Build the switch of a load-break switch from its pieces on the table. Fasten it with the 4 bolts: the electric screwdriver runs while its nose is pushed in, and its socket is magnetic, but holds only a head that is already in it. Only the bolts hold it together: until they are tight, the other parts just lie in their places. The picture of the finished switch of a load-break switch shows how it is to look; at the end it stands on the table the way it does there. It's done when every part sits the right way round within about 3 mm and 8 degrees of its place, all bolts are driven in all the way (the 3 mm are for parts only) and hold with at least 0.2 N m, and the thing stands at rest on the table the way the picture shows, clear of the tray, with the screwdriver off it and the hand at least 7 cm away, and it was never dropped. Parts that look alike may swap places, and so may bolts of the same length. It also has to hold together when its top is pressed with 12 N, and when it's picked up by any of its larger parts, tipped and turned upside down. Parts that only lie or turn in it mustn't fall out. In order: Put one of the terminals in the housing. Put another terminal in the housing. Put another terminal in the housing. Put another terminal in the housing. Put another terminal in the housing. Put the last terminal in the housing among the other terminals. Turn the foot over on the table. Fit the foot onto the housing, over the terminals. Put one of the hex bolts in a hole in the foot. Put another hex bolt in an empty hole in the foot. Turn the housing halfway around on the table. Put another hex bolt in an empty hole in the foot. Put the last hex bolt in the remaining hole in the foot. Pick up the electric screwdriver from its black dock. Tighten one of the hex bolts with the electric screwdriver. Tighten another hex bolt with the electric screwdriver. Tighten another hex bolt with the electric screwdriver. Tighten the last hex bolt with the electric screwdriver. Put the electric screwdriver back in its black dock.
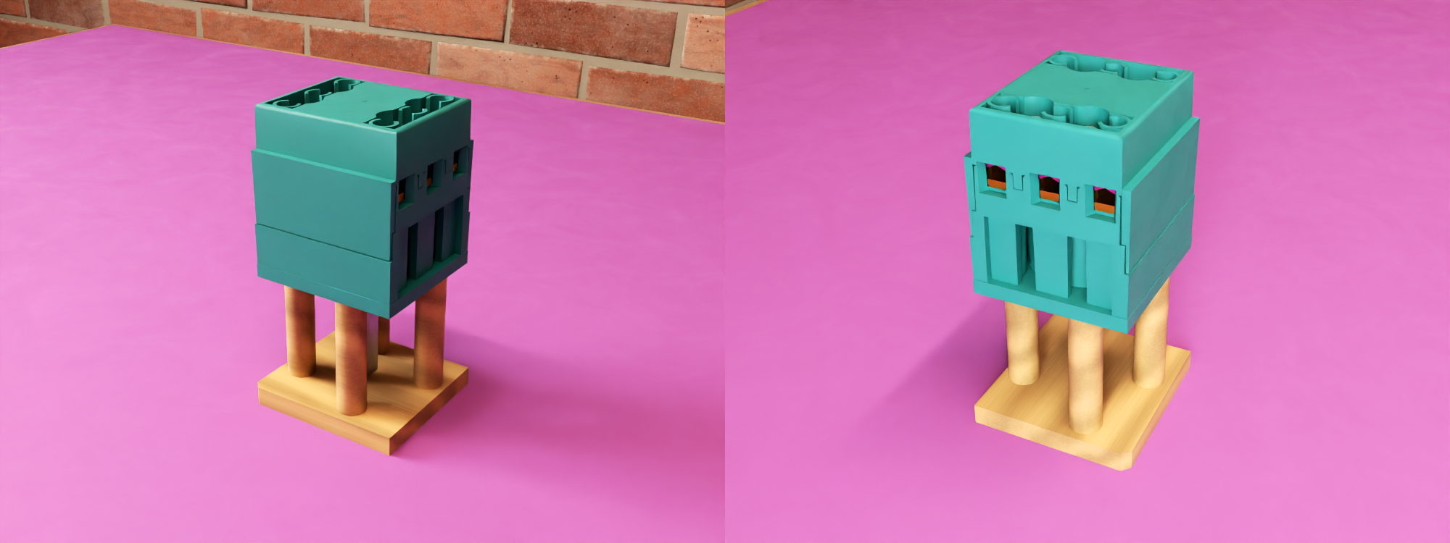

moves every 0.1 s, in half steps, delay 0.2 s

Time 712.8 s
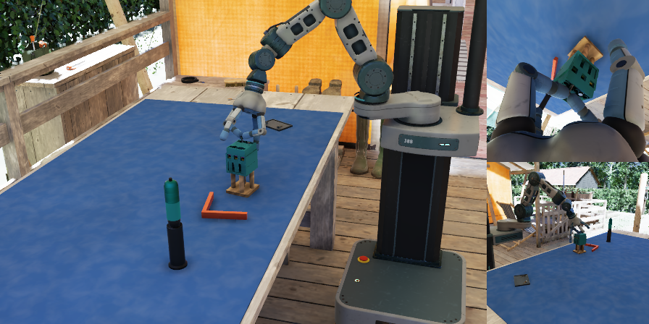C524 R494668674473588460583500444003t500490628i597500656m500511628r403500656e568568708

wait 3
Rt500503497
hold
hold
R499498497
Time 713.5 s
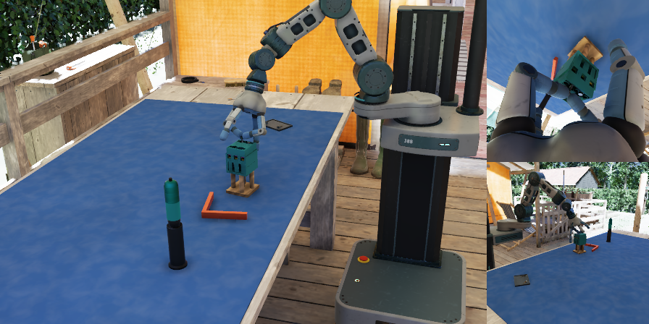C524 R494668674473588460583500444003t500490628i597500656m500511628r403500656e568568708

R498496496496500502500
R497494493495500504500
R497496493495500504500
hold
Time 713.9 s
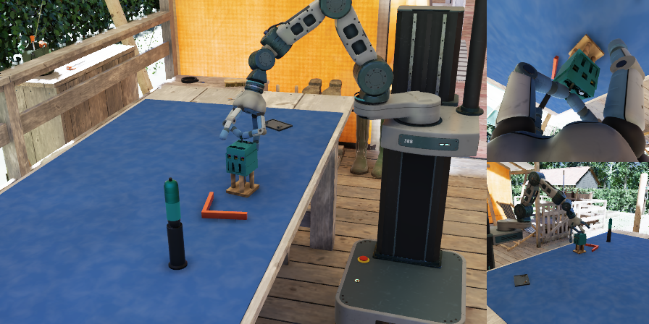C524 R494667673472587459583500444003t500489628i597500656m500511628r403500656e568568708

R499502494
hold
R498502499499500502500
R500504500m500493493
